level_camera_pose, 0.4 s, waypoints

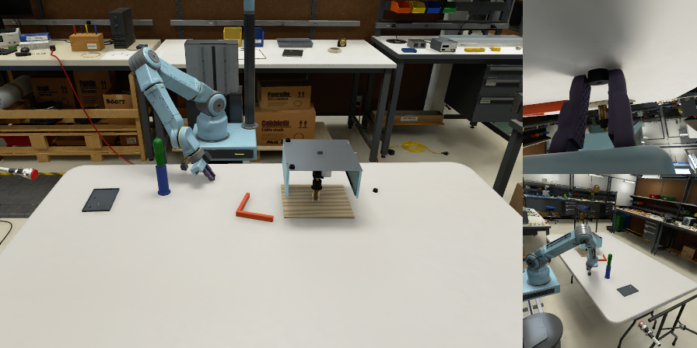R -192 795 1406, 57 82 -8, 14 0 99, 18. Base. Camera 811, 0 49 87, 100 -1 0
R452699602557582492514500599018 B500500500

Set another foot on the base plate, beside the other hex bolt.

R452698602555583492514500599000
